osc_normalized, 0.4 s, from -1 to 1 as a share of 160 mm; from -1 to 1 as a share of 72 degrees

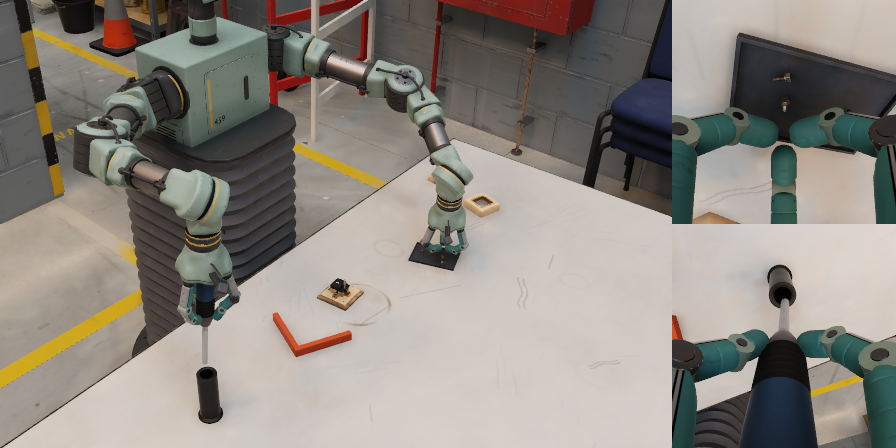R 543 -521 259, -3 -5 -100, -82 -58 5, 24, tips 0 -21 145, 16 10 144, -18 10 145. L 604 210 22, -9 14 -99, -45 -89 -8, 11, tips 0 13 132, 11 -7 133, -12 -7 133. Base. Camera 1404 -1256 1204, -51 65 -56, 78 62 2

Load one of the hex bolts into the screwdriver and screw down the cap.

[0.000, 0.000, 0.000, 0.000, 0.000, 0.000, 0.87, 0.000, 0.000, 0.000, 0.000, 0.000, 0.000, 0.000, 0.000, -0.006, 0.006, -0.015, -0.003, -0.008, -0.007, 0.011, 0.85, 0.000, 0.000, 0.000, 0.000, 0.000, 0.000, 0.000, 0.000, 0.000, 0.000, 0.000, 0.000]
